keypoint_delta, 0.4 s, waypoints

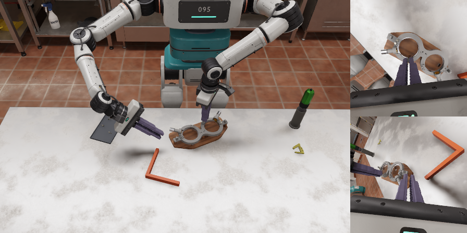R -59 903 720, 77 63 -5, -60 69 -40, 8. L 129 912 818, -1 100 1, -45 0 -89, 6. Base. Camera 984, 0 74 67, 100 0 0

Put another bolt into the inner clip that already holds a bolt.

R459499518484522477471527511 L500500500502501504498501496 B500500500
